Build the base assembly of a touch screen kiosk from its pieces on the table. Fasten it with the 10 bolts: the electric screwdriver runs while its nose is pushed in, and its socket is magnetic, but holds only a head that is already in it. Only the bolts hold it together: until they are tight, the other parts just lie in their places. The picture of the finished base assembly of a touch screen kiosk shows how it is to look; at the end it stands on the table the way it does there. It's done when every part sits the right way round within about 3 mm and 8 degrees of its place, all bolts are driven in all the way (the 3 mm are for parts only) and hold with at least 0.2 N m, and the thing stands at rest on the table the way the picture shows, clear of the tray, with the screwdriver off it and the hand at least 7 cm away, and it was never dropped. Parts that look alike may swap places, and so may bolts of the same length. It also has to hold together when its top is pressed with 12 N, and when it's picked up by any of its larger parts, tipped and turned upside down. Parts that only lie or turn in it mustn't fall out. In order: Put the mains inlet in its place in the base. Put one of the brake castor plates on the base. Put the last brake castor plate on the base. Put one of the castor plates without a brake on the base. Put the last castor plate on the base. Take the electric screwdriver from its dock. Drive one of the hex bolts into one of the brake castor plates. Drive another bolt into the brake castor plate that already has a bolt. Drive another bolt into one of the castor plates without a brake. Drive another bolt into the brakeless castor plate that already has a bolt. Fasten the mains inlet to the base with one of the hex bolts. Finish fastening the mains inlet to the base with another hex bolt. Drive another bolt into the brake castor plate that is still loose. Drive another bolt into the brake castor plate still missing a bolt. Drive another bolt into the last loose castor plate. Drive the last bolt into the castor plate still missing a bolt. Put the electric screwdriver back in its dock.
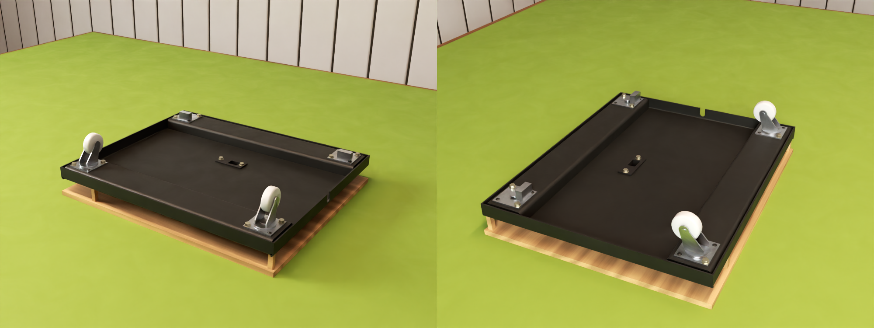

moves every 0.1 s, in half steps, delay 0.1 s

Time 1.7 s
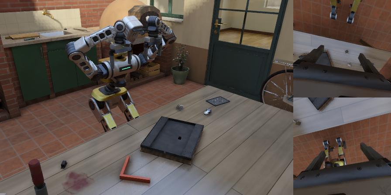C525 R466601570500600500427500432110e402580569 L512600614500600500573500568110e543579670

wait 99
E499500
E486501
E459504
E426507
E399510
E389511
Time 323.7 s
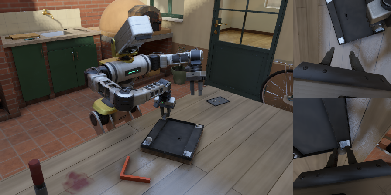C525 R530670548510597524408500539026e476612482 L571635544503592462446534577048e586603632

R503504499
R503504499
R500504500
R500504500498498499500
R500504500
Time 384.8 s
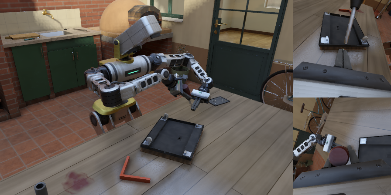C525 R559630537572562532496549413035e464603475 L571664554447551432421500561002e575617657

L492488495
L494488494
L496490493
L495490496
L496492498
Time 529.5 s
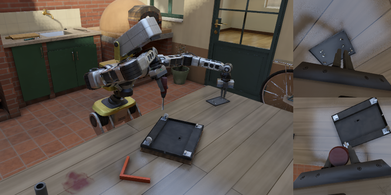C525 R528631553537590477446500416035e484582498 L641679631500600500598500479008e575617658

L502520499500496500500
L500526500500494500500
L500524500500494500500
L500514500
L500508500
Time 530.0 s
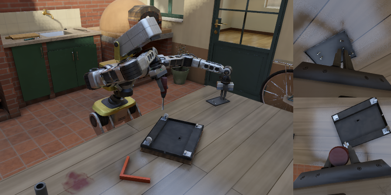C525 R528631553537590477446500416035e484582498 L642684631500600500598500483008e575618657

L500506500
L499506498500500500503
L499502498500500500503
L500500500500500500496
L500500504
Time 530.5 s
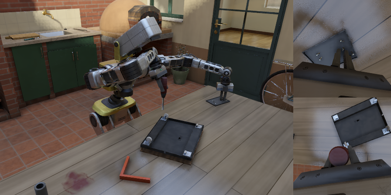C525 R528631553537590477446500416035e484582498 L641685630500600500598500483004e576619657

L502500506
L502500506
L500500504
L500500504
L502500506
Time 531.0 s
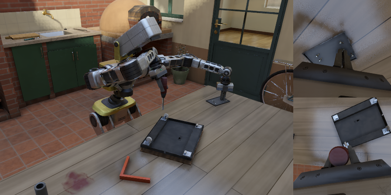C525 R528631553537590477446500416035e484582498 L642685632500600500599500483004e575618657

hold
L499500503500500500495
L499500503
hold
hold
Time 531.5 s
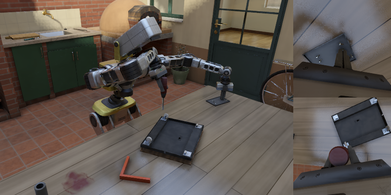C525 R528631553537590477446500416035e484582498 L642685633500600500598500483002e575618657

hold
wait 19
R510498494504496495500 L500492500
R528498484510488489500 L501480497500502500500
R549500473519480481500 L489472486495518503500
R568500468525472472500 L472472471489542505500
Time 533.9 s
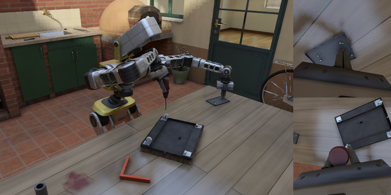C525 R532631551543589484451508413035e483584495 L642682632500600499598500481002e575618657

R578498462529468467500 L459478458483560506500
R581494460529468464500 L452484450481568507500
R577494460528470466500 L450490449480570506500
R564494463523474469500 L452492448479570504500
R548494471517480475500 L452492448475570502500
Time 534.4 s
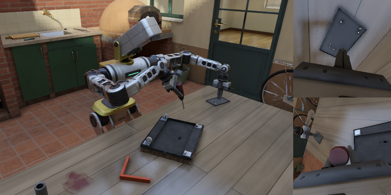C525 R552631541566572521484541410035e470604478 L630678620490599486571497430002e573614661

R536494482511486481500 L452490448474570500500
R520494490507494488500 L452490448472568497500
R507496496 L452488448471568495500
L452488448470566493500
L455490448467566493500
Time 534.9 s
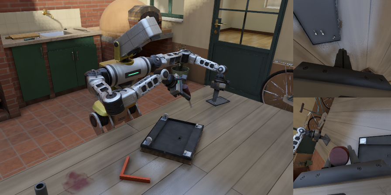C525 R559630537572562531496548413035e466613475 L618675607480594473521477405002e571612663

L454490451465564489500
L452488450465564487500
L453486452464562485500
L454490451461562484500
L455492453459560481500
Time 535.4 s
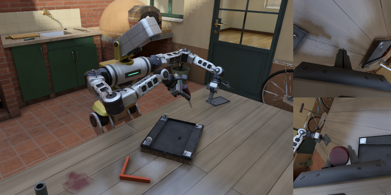C525 R559630537572562531496548413035e466613475 L606672593469586460462450422002e571611664

L454492454458558479500
L455488455457556478500
L455488453456554476500
L454488451455552474500
L453488449454552473500
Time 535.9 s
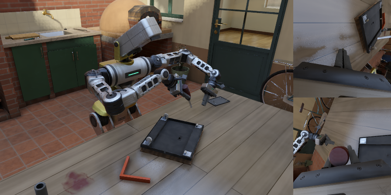C525 R559630537572562531496548413035e466613475 L592669579459573446420443483002e571611664

L453486449453550471500
L452486450453548471500
L453488452452546469500
L454490451449542469500
L457490452453536471500
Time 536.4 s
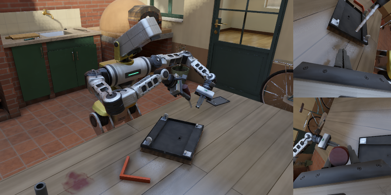C525 R559630537572562531496548413035e466613475 L579666566451559436413473542002e572614662

L458488453461530473500
L466490462474520481500e510508486
L479496475
L491498487
hold
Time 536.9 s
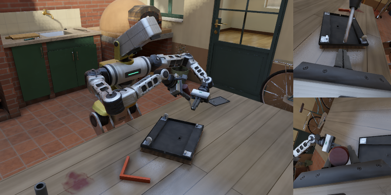C525 R559630537572562531496548413035e466613475 L571664556448551432421500561002e574617659

L500500500
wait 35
L499500498
L494496494
L490492492
L492488491
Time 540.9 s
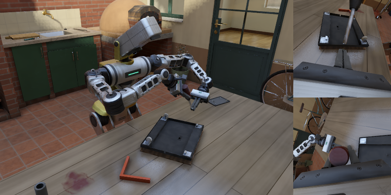C525 R559630537572562531496548413035e466613475 L570664555448551432421500561002e575618658

L493488493
L497490495498502501500
L498492497
L498494497500500500500
L497496495
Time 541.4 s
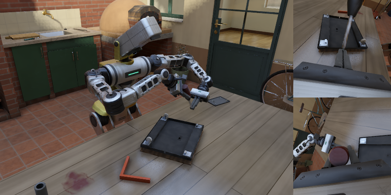C525 R559630537572562531496548413035e466613475 L569661553447551432421500561002e575618658

L497498495
L497500495
L495500496
L495500496502500499500
L497500499511500491500
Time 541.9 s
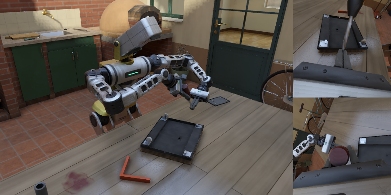C525 R559630537572563531496548412035e466612475 L568661552448551432421500561002e575619657

L498498501521500484500
L499494503526500481500
L501492502523500480500
L500494500514500489500
L499496498505500497500
